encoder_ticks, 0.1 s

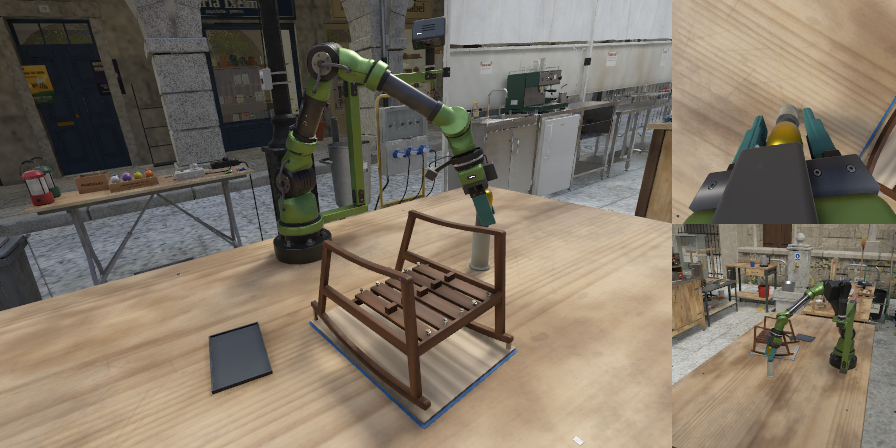R joints -22 23 22 103 -25 42 0, 370 315 133, 26 23 -94, 65 -76 -1, 52. Camera 871 -317 416, -84 41 -35, 47 88 -9
1796,2314,2300,3220,1761,2524,2053,52

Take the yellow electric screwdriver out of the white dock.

1799,2305,2303,3224,1764,2529,2048,52
